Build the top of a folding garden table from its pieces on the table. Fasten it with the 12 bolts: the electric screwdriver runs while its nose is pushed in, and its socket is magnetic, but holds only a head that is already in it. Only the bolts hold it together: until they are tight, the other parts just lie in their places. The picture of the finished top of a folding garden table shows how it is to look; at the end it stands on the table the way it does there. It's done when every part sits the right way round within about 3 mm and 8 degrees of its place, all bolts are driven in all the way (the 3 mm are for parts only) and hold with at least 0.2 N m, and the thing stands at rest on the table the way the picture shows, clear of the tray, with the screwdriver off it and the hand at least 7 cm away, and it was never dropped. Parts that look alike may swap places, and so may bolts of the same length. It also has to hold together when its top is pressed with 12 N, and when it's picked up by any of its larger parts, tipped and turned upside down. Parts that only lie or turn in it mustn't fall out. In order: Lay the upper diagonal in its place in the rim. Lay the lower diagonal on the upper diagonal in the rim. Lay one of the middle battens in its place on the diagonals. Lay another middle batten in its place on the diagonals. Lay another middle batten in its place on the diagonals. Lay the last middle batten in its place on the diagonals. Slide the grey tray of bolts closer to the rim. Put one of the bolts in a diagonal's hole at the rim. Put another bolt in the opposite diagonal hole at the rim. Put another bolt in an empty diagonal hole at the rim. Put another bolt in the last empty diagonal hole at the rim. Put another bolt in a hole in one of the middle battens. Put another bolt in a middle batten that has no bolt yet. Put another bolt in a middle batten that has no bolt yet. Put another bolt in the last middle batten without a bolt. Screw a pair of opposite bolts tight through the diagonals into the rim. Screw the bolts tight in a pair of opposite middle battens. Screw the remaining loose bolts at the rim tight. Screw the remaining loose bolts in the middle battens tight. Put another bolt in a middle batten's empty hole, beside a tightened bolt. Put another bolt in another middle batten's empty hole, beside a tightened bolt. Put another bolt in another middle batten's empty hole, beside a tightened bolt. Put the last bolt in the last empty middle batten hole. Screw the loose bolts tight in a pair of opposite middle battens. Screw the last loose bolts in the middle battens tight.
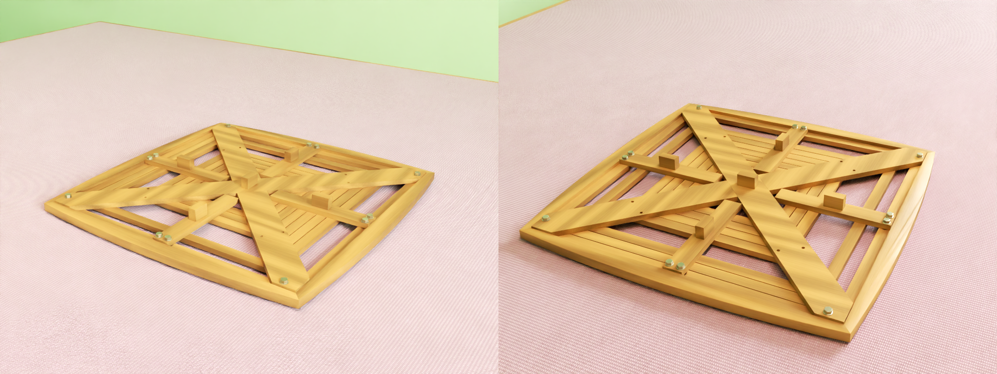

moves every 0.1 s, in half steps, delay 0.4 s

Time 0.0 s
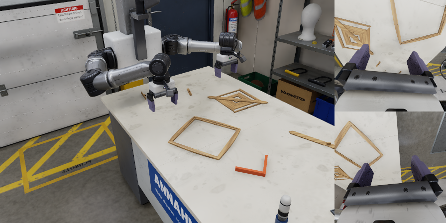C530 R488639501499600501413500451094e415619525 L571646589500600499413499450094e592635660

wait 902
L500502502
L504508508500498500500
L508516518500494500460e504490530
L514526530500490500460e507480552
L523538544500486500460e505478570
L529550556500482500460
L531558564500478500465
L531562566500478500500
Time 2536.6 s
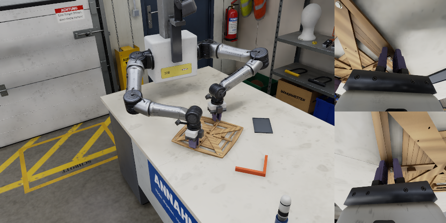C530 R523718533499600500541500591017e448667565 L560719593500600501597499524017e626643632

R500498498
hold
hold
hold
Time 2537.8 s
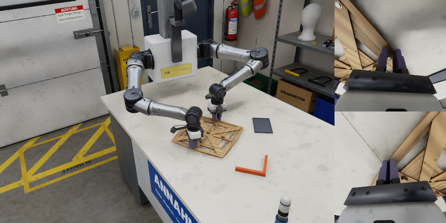C530 R522718532497600500482499598004e449665565 L560719593500600501597499524017e626643632

R498516502
R498522502
R498528502
R498534504
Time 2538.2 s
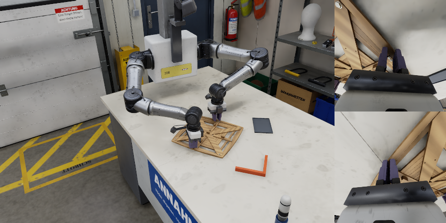C530 R522718532497600500482499598004e449665565 L560719593500600501597499524017e626643632

R498536504498508502500
R496538508498528502500
R496538510500548504500
R498536510502554504500
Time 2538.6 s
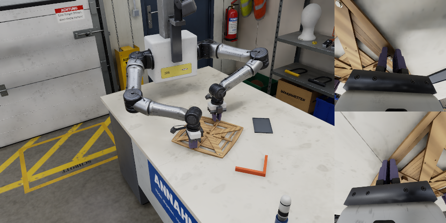C530 R522719532498600500482499598004e448665565 L559719593500600501597499524017e626643632

R498536510502556504500
R498536512500556504500
R500536512500554506500
R500536512502554504500
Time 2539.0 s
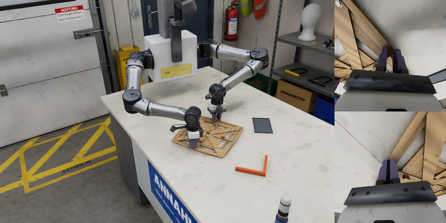C530 R522719533499600500499500600005e447666565 L559719593500600501597499524017e626643632

R498536510504546504500
R498536508502526504500
R496534506
R496526506
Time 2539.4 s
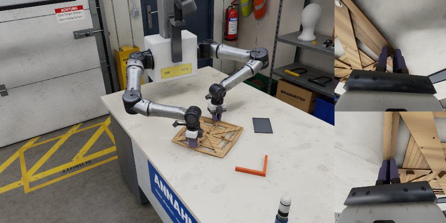C530 R523719534499600500538500593005e447667565 L559719593500600501597499524017e626643632

R496516504
R498506504
R498500504504500504514
R498498504504500504512
